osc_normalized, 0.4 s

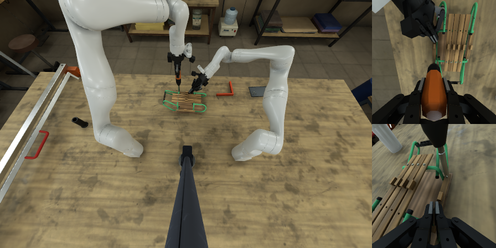R 504 -22 59, -43 64 -64, 90 30 -31, 3. L 502 72 229, 0 4 -100, -100 0 0, 33. Camera -101 2 803, 41 1 -91, 3 -100 0

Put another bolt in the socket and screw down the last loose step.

[0.000, 0.000, 0.000, 0.000, 0.000, 0.000, 0.86, -0.002, 0.000, -0.012, 0.000, 0.000, 0.000, 0.46]
